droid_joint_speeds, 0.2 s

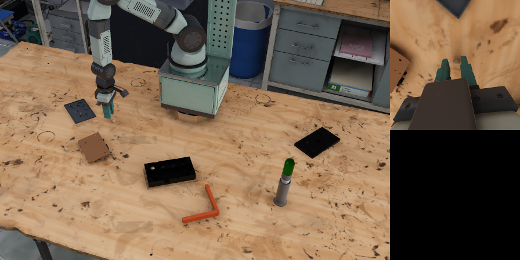R joints 55 48 0 130 -33 1 61, 201 -317 50, 0 -2 -100, -99 -12 0, 24. Camera 1398 423 1161, -72 -21 -66, -30 95 3

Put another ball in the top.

[-0.37, 0.05, -0.30, 0.03, 0.08, -0.14, 0.09, 0.75]
